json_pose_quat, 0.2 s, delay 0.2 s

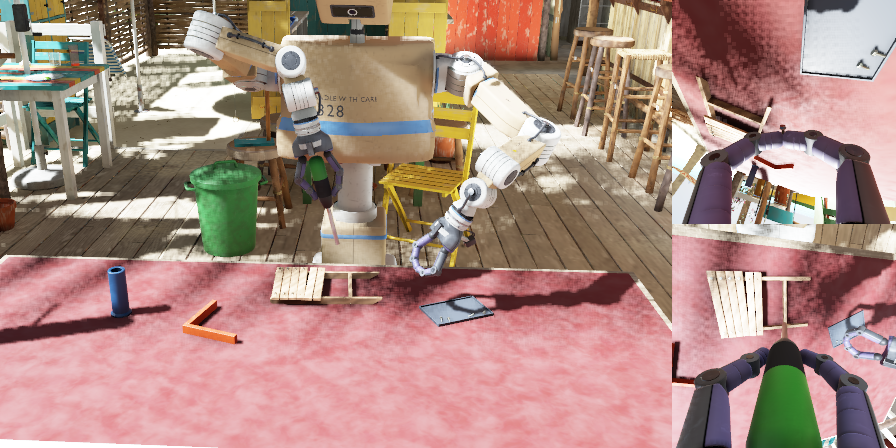R 346 -63 267, 3 24 -97, 1 97 24, 28, tips 0 -22 145, 0 23 146. L 410 156 100, 0 -55 -83, 88 40 -26, 0, tips 0 6 130, 0 -7 130. Base. Camera 1936 50 828, -93 -5 -37, -5 100 0
{"right": {"position": [0.346, -0.063, 0.267], "rotation": [0.013, 0.005, 0.993, 0.119], "gripper": 0.028, "thumb": [0.000, -0.022, 0.145], "index": [0.000, 0.023, 0.146]}, "left": {"position": [0.410, 0.156, 0.100], "rotation": [0.148, 0.489, 0.823, -0.247], "gripper": 0.000, "thumb": [0.000, 0.006, 0.130], "index": [0.000, -0.007, 0.130]}, "base": [0.000, 0.000, 0.000]}

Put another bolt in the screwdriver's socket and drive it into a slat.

{"right": {"position": [0.346, -0.063, 0.268], "gripper": 0.014, "thumb": [0.000, 0.005, 0.133], "index": [0.000, -0.015, 0.127]}, "left": {"position": [0.394, 0.117, 0.102], "rotation": [0.050, 0.118, 0.910, -0.394], "thumb": [0.000, -0.004, 0.123], "index": [0.000, 0.010, 0.118]}}
